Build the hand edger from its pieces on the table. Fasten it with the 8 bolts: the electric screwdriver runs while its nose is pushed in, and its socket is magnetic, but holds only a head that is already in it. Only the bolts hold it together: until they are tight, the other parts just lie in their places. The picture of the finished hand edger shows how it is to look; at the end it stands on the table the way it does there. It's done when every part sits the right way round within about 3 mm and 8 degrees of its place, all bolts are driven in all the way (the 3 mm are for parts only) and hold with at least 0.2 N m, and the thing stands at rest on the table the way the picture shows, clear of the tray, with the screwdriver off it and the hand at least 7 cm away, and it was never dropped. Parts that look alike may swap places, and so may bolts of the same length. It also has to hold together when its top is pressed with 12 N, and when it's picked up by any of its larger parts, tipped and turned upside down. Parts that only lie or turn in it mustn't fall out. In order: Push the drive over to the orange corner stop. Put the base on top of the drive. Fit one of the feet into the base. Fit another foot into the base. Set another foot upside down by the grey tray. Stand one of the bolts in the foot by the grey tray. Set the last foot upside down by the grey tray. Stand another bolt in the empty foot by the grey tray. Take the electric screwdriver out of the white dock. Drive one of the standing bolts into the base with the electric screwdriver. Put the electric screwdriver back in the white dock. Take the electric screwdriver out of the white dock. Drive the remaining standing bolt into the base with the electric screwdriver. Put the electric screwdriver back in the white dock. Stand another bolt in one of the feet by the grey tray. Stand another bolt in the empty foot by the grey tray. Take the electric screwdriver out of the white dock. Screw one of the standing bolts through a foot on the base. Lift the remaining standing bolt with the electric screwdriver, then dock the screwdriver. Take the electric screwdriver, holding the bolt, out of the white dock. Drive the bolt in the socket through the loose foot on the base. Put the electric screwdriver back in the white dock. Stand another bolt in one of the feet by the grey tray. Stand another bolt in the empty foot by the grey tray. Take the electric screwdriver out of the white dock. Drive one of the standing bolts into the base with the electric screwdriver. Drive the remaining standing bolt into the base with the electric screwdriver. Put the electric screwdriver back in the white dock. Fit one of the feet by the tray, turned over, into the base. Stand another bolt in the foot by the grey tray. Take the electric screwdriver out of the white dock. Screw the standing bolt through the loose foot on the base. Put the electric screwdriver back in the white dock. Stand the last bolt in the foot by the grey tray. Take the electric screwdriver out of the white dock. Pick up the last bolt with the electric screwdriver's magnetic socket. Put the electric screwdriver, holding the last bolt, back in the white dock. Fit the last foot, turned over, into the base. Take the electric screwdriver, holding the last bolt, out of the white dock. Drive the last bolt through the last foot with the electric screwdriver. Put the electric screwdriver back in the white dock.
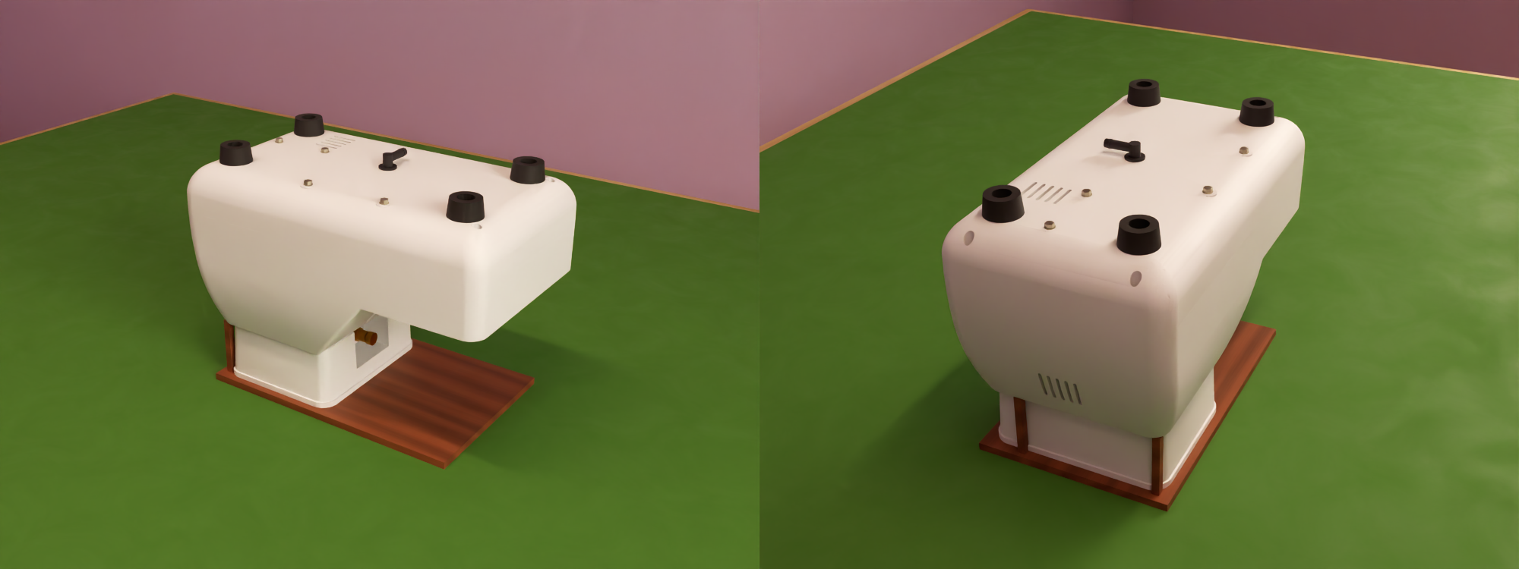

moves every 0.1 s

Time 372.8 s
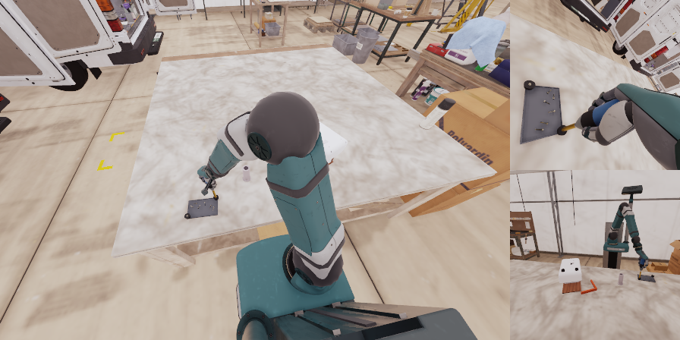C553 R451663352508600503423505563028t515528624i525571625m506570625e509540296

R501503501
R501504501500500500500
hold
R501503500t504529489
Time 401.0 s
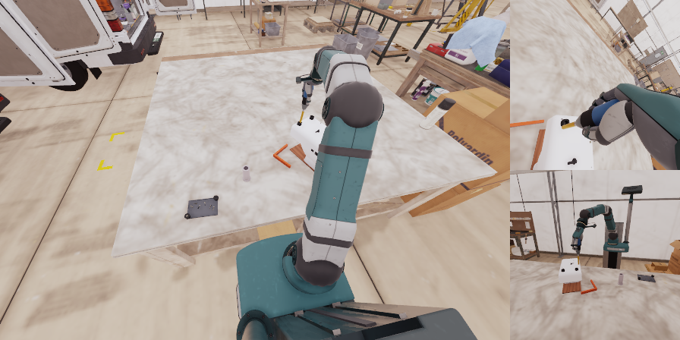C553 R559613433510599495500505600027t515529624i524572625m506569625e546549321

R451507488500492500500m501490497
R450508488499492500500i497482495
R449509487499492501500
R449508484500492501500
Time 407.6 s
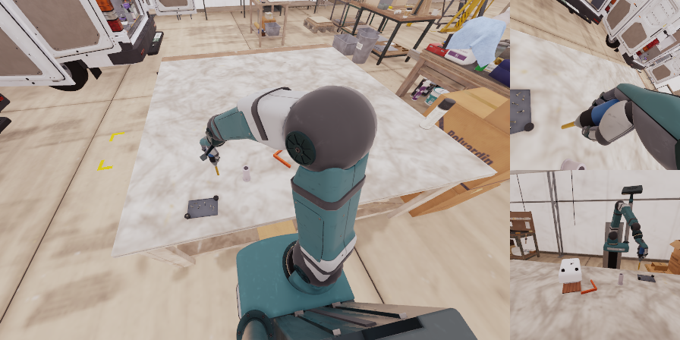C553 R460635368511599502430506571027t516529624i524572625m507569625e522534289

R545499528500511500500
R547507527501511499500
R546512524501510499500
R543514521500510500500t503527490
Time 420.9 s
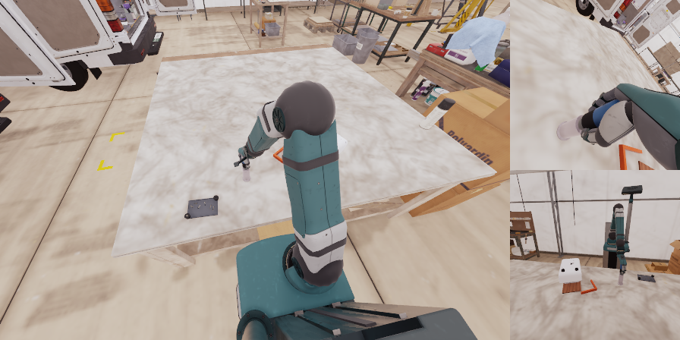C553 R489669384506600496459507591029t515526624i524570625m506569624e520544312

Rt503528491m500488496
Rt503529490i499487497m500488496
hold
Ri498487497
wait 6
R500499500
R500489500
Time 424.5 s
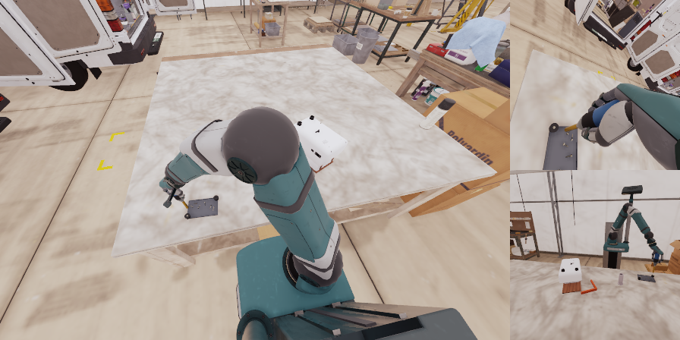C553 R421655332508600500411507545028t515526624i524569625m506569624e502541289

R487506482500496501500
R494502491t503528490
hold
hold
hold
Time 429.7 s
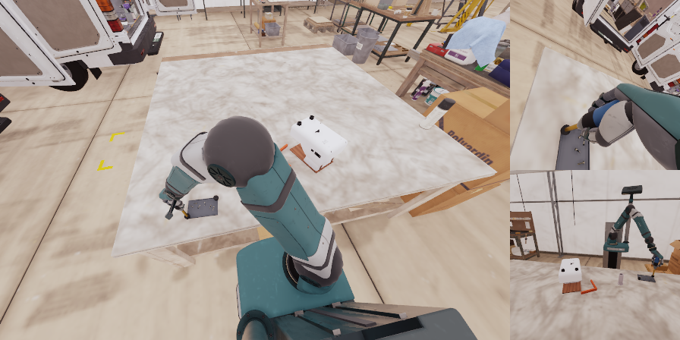C553 R419666327509600500409508541028t515526624i524569625m506569624e494545291

R500504501
R501504500
R501504499
hold
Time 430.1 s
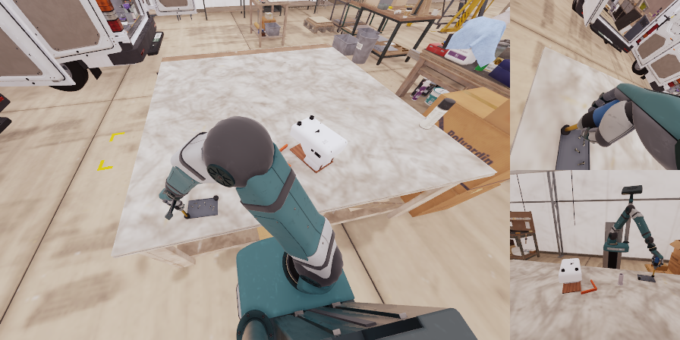C553 R419666327508600500409508541028t515526624i524569625m506569624e494546291

R501505500
R502505500
hold
hold
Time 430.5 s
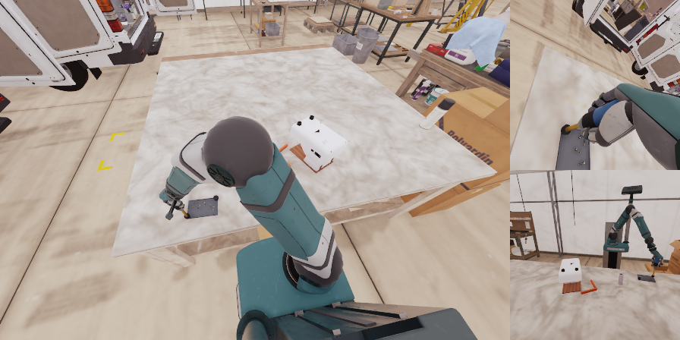C553 R419666327508600500409507541028t515526624i524569625m506569624e494546291

R502504500
R502505501
R501505501
R501505500
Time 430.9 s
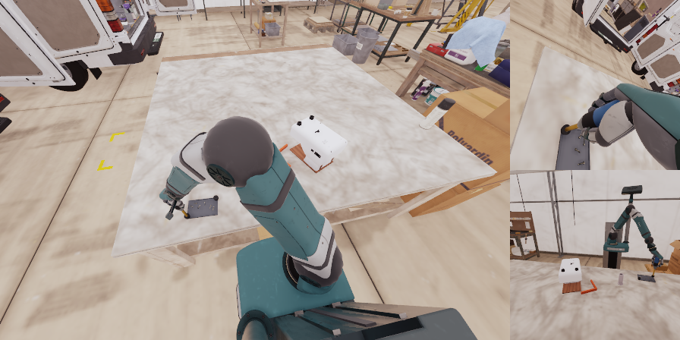C553 R419666327508600501409507541028t515526624i524569625m506569624e494546291

hold
R501505500
hold
hold
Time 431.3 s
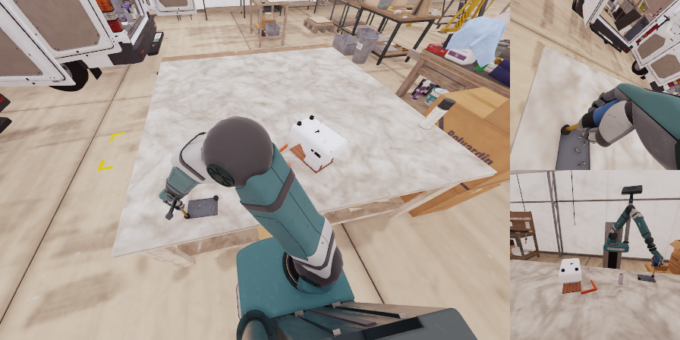C553 R419666327508600501409507541028t515526624i524569625m506568624e494546291

hold
hold
hold
hold
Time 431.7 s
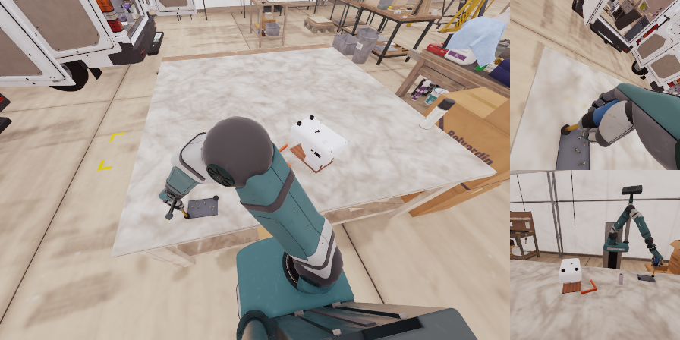C553 R419666327508600500409507541028t515526624i524569625m506568624e494546291

hold
hold
hold
hold
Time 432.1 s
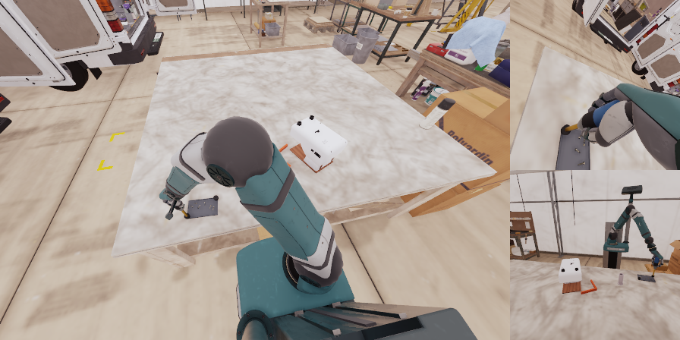C553 R419666327508600500409507541028t515526624i524569625m506568624e494546291

hold
R501504500
R501500500
R501497500
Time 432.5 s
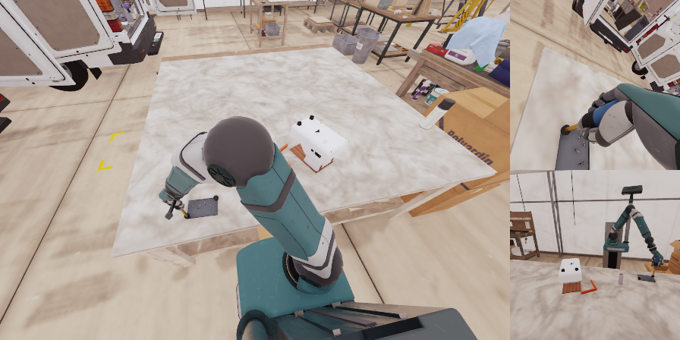C553 R419665327508600500409508541028t515526624i524569625m506568624e494545291

R502495501
R503495501
R503492500
R502490500
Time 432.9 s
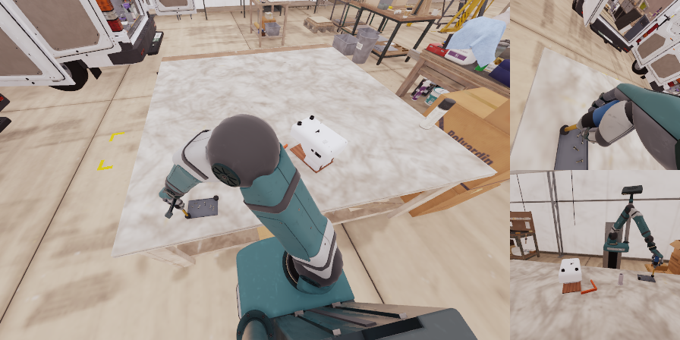C553 R420663327509600500409508542028t515526624i524569625m506568624e496544290

R501488501
R500487501
R500485500
R500485499
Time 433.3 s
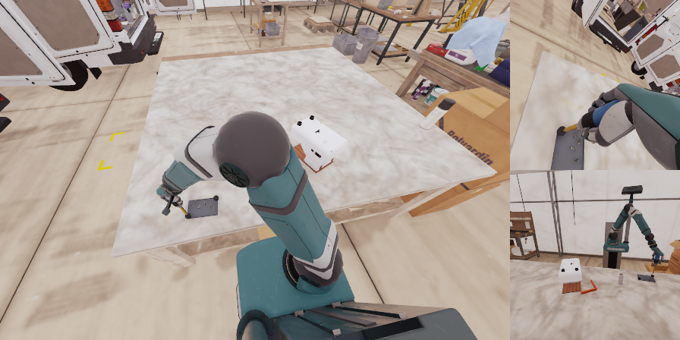C553 R420657328509600501409508542028t515526624i524569625m506568624e499542289

R501491499
hold
hold
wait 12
Rm501488495
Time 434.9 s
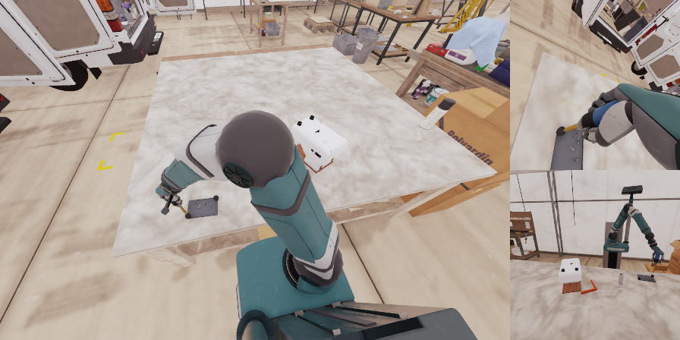C553 R420656327509600500409508542028t515526624i524569625m506568624e500541288

hold
hold
hold
hold
R502497502500501500500
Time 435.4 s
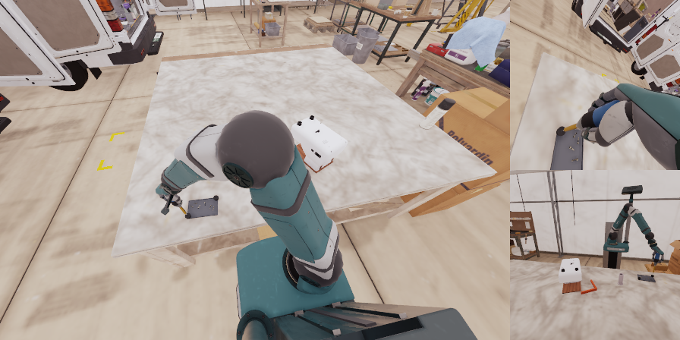C553 R420656327509600500409508542028t516526624i524569625m507569624e500541288

R509495509500503500500
R518491516500505500500
R528487524500507500500
R534484529500509500500
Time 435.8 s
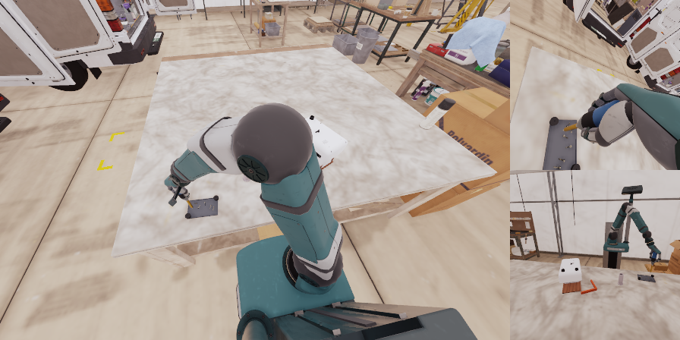C553 R429652335509600500413508550028t516526624i524569625m507569624e505539288

R536482532500510500500
R536482534500511499500
R538482534500511499500
R539482534500511500500
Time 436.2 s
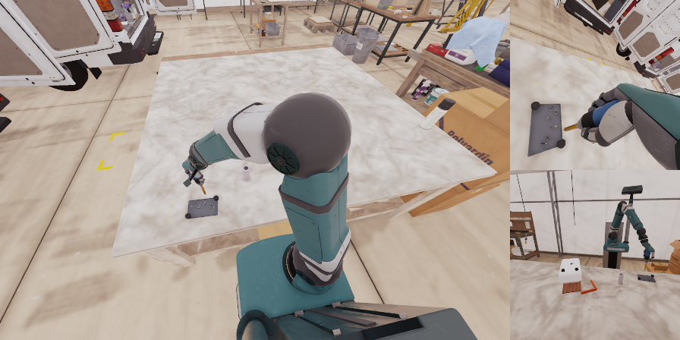C553 R444645348509600498423508563028t516526624i524569625m507569624e515536288

R539480534500511500500
R538480534500511499500
R538483534500511499500
R540486534500512500500
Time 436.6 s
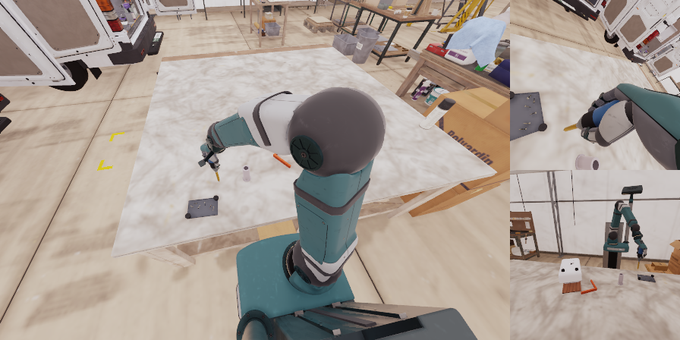C553 R460638362508600496434508575028t516526624i524569625m507569624e522534287

R544486532501512500500
R547486530501511499500
R547487528500511499500
R546489527500512500500
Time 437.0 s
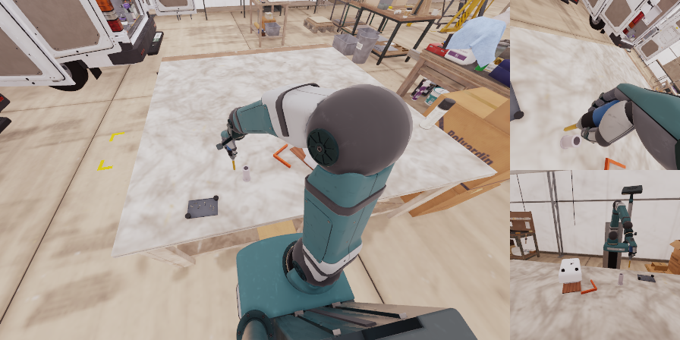C553 R478632374508600495449508585028t516526624i524569625m507569624e527533286

R546491526500512500500
R547491525500512500500
R548491525500512500500
R549491524501511499500
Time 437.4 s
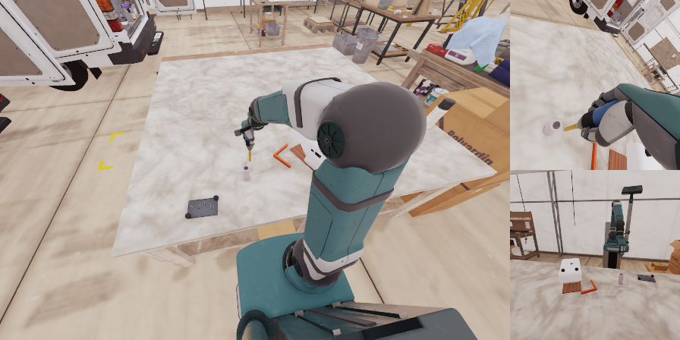C553 R495630383506600493463508593028t516526624i524569625m507569624e531533287

R550490522500511499500
R550489521500512499500
R550488521501511500500
R551489520501511499500
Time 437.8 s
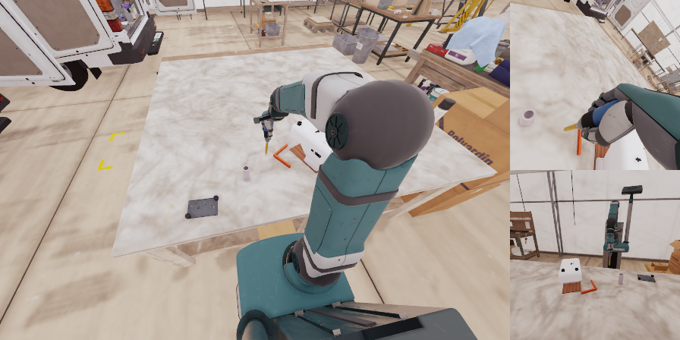C553 R515625391505600493479508597028t516526624i524569625m507569624e534533289

R552490518500511499500
R552490516500511500500
R552489514500511500500
R552489512500511500500
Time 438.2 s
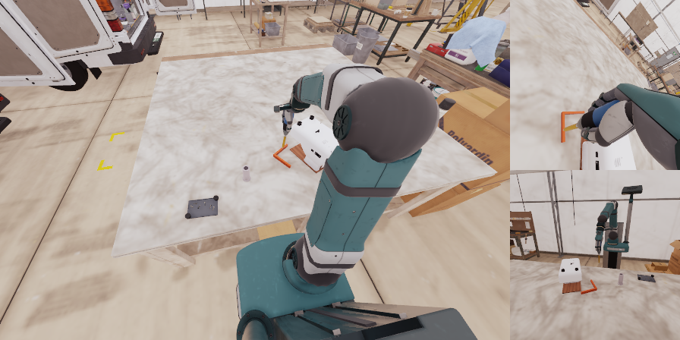C553 R535621398504600492496509600028t516526624i524569625m507569624e537534292

R552490511500510499500
R553491510500510499500
R555490509501510499500
R555490507501510499500
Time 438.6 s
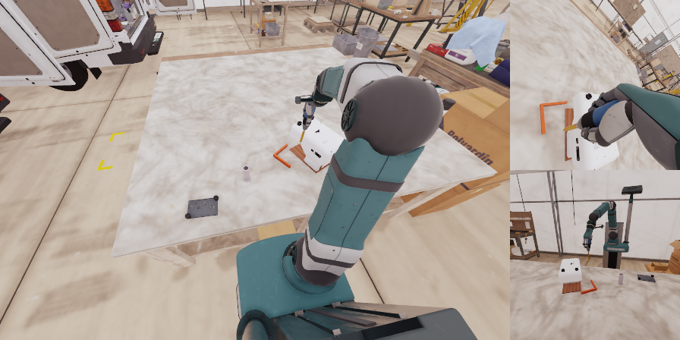C553 R560617403503600491513508599028t516526624i524569625m507569624e542535295

R554491505500510500500
R554492502500510500500m499488496
R555491499500510499500
R554490497500510499500
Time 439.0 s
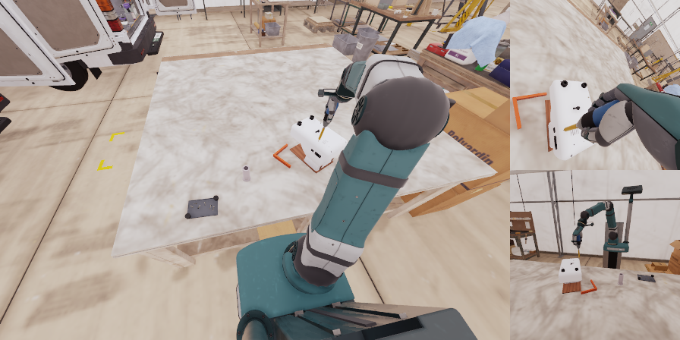C553 R579614404502600491526509596028t516526624i524569625m507569624e547537298

R552490497500509499500
R547491499500508499500
R536494499500506500500
R525497498500504500500
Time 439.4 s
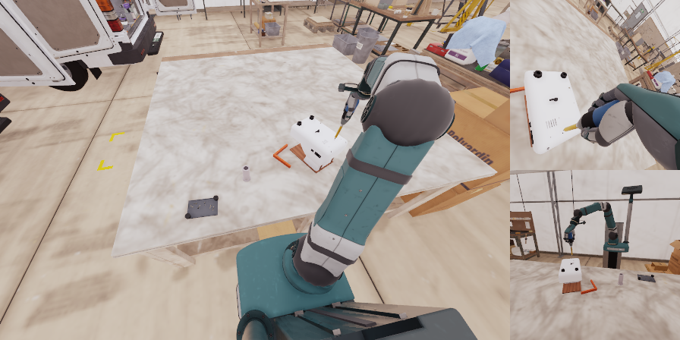C553 R598611403501600490537509592028t516526624i524569625m507569624e553539302

R512498498
R504498499
hold
hold
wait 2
